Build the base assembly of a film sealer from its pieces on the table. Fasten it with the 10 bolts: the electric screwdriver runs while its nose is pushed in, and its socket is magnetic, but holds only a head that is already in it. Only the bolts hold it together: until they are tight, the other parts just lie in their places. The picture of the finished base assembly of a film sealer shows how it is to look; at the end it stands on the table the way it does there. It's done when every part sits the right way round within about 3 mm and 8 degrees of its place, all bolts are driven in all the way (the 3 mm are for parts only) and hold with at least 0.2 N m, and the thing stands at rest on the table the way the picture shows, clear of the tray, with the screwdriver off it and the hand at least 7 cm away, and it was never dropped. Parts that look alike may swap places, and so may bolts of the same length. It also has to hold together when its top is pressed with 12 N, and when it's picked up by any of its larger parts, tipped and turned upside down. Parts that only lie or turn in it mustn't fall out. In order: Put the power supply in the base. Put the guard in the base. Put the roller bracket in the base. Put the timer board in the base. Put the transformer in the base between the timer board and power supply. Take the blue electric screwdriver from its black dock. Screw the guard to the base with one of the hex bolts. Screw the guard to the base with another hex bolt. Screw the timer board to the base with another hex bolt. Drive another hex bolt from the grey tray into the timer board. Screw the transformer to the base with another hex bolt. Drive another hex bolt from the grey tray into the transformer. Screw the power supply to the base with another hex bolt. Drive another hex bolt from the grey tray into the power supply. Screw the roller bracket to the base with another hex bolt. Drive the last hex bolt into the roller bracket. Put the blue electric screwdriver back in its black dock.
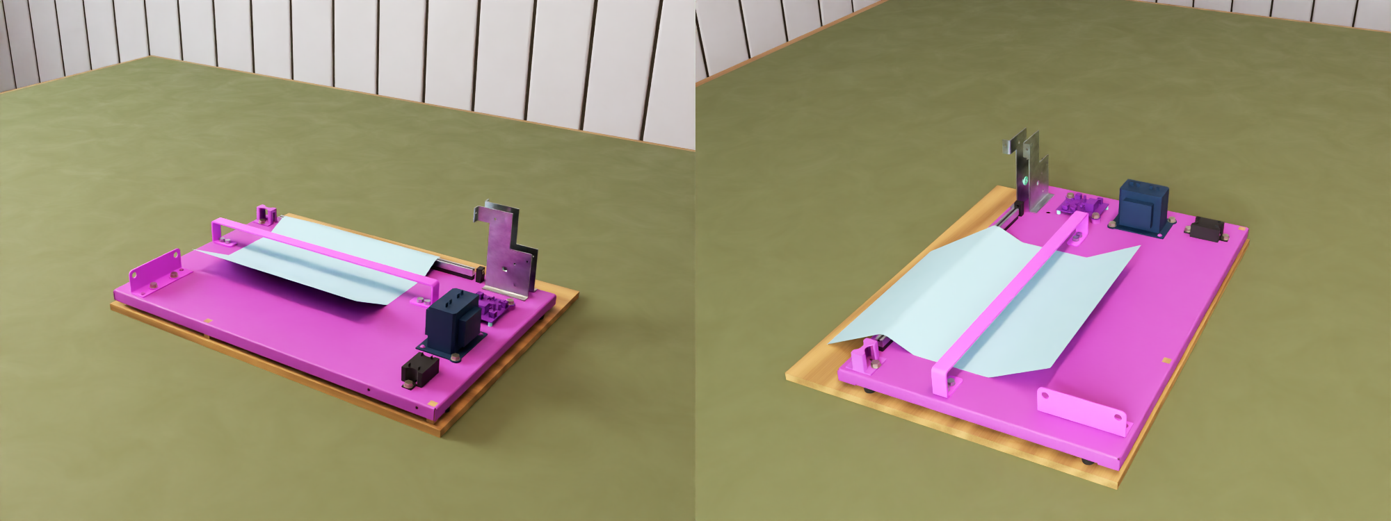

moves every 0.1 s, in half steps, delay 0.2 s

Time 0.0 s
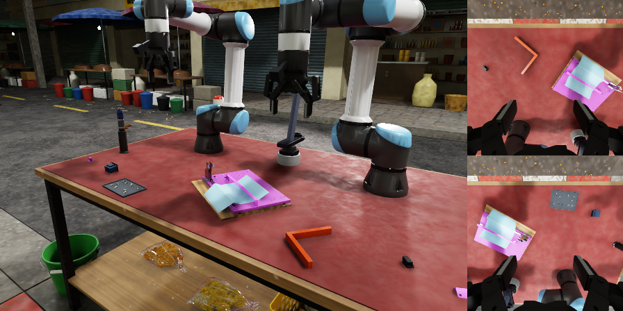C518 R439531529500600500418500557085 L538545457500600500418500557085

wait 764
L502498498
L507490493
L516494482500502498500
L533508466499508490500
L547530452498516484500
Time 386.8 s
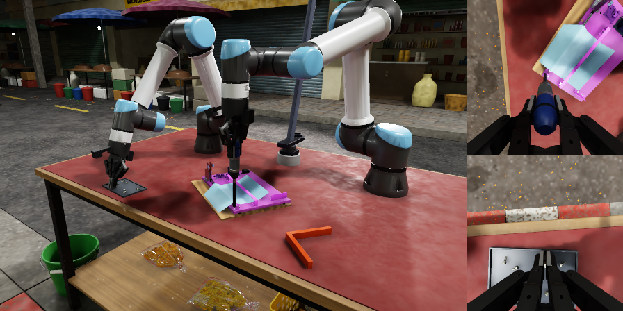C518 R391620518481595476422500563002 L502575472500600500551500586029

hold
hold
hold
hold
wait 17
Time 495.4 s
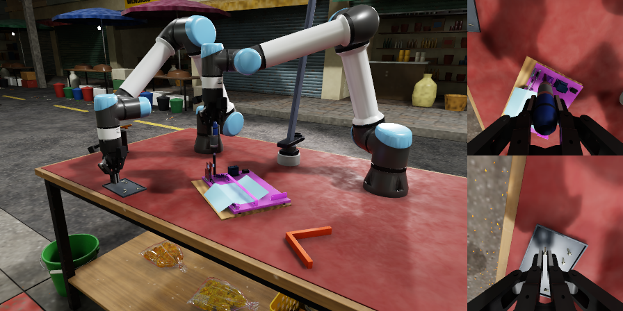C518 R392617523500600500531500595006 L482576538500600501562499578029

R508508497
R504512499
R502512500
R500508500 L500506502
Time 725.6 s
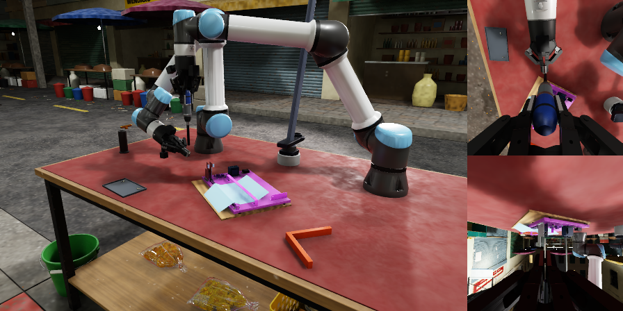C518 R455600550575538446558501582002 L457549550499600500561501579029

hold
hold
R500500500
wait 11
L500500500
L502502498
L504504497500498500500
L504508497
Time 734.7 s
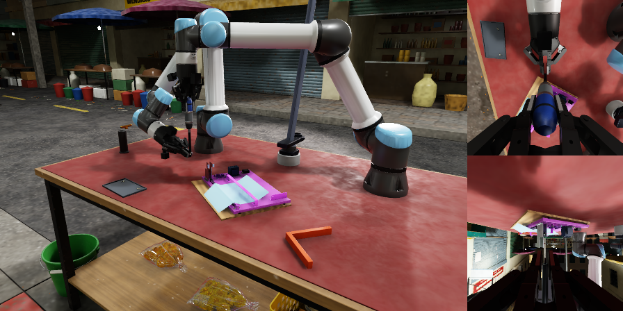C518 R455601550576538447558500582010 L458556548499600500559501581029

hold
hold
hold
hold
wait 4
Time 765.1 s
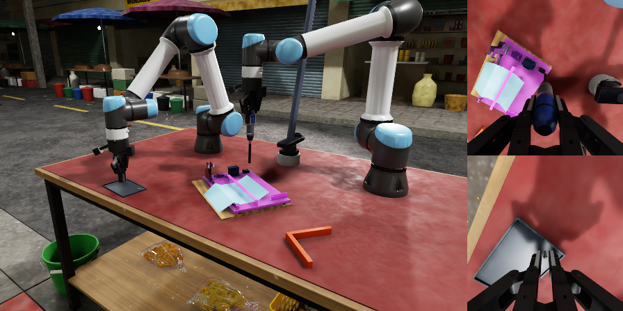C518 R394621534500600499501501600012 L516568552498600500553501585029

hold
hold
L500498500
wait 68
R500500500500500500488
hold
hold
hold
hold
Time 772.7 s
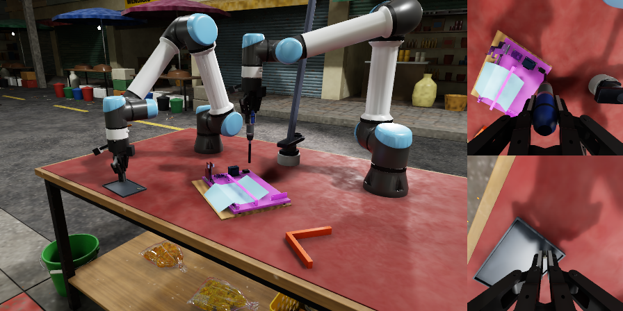C518 R394621534500600499501501600006 L516568552499600500553501585029

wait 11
R500498500
R502494500
R502490500
R500486500
R501486492
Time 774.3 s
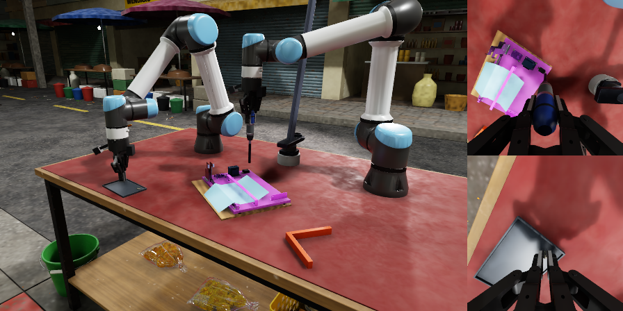C518 R395620534500600499501501600006 L516568552499600500553501585029

R506490485
R509496479
R509500475
R509504477
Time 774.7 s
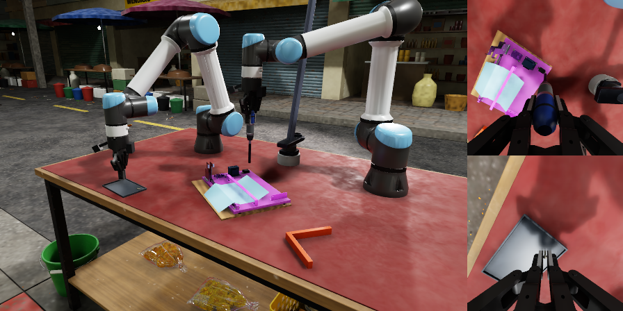C518 R395617532500600499501501600006 L516568552499600500553501585029

R509506481
R505508489
R502510496
R500510500
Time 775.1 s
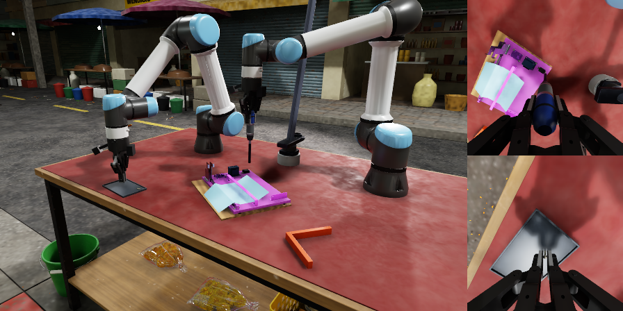C518 R397618527500600499501501600006 L516568552499600500553501585029

R500508500
R500504500
R500502502
R500502502
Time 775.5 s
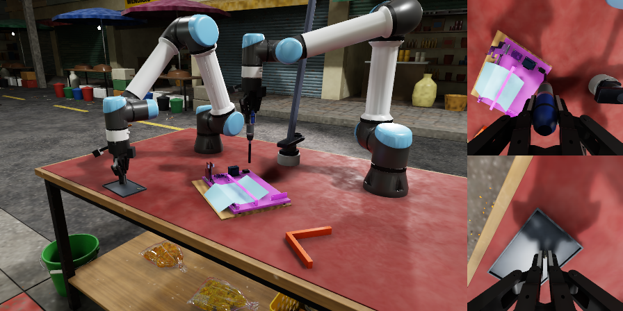C518 R397620527500600499501501600006 L516568552499600500553501585029

hold
R500502500
R500502500500500500515
R500500500500500500506
hold
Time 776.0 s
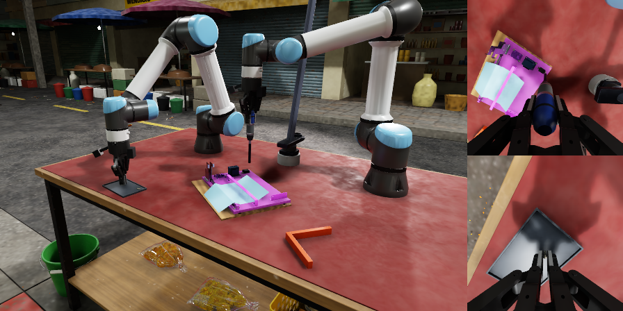C518 R397621527500600499501501600006 L516568552499600500553501585029

hold
hold
hold
hold
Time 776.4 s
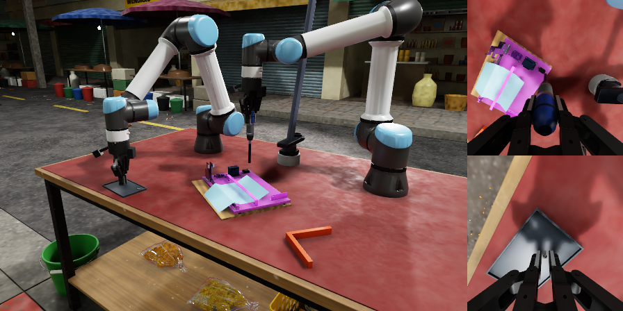C518 R397621527500600499501501600012 L516568552499600500553501585029

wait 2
R500498500
R500494500
R498488500501500504500
R496482499501500510500
R494482499500500514500
R494484499500500518503
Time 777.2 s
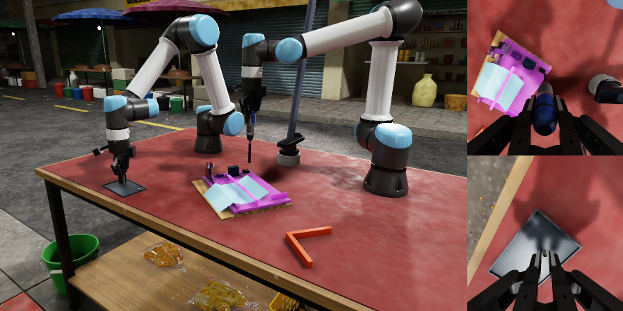C518 R397619527498600500501500600012 L516568552499600500553501585029

R494488499500500518503
R494490499500500516497
R494494501501500510500
R498498500
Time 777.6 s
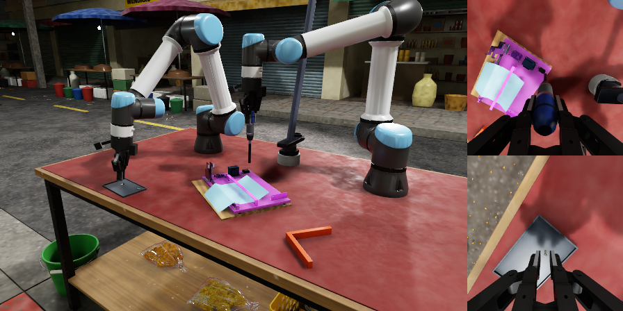C518 R396615527485599499501501600015 L516568552499600500553501585029

hold
R500500500500500500505
hold
hold
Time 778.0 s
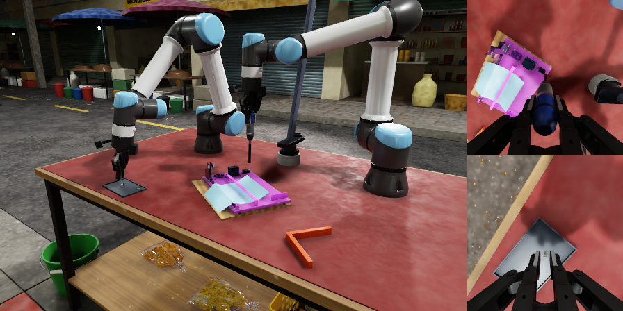C518 R395615527482598500501501600015 L516568552499600500553501585029

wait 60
R500502500
R500504500
R502508500
R500514502
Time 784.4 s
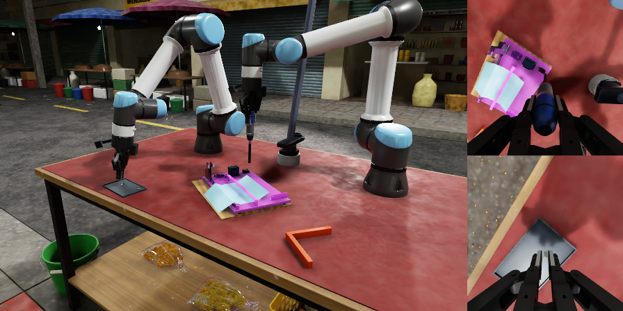C518 R395615527482598499501501600010 L516568552499600500553501585029

R498518502
R498518500500502500500
R498514498
R498512498
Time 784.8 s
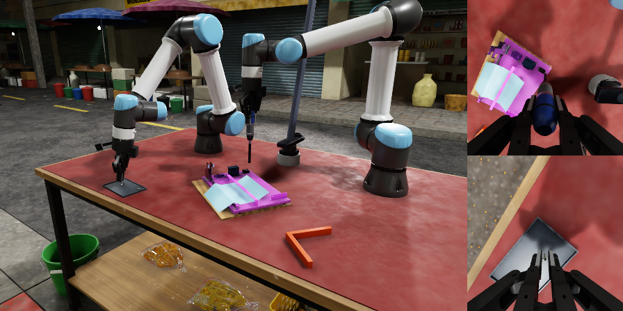C518 R395618527482598500501501600010 L516568552499600500553501585029

R498508500
R498506500
R498504500
R498504502
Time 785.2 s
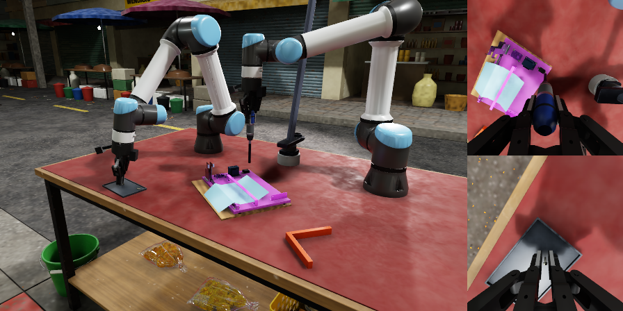C518 R395621527482598500502501600010 L516568552499600500553501585029

hold
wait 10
R500504502500500500490
hold
hold
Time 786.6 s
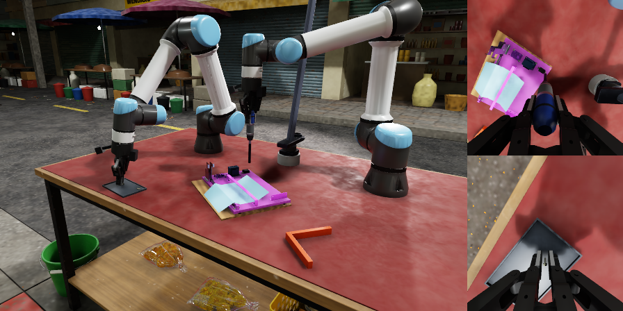C518 R394621527483598500502501600010 L516568552499600500553501585029

hold
R500504500
hold
hold
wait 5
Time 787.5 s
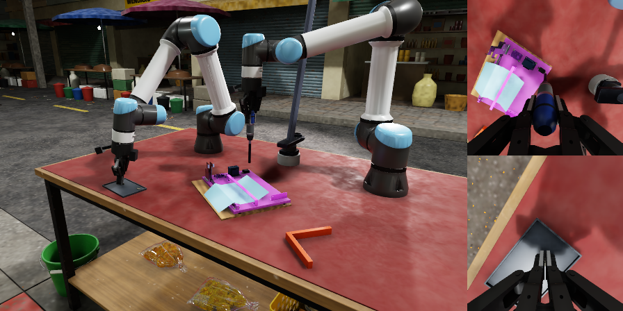C518 R394621527483598499502501600002 L516568552499600500553501585029

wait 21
R500500500 L498492498
R500492502 L495480493
R506474499500498498500 L485466478500494500500
R517456492501498494500 L471454458500486500500
R537446483501494480500 L457450440500480498500
R556444473501490462500 L443450428500478498500
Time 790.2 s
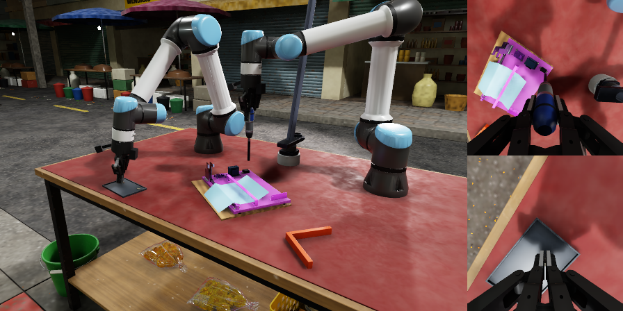C518 R395618527483599499502501600002 L515564549498600500552501586029

R571450463500488450500 L438454421500476500500
R585460454501488444500 L436458417500474500500
R593468449502492440500 L436464417500474500500
R593474449500494439500 L436472419500474500500
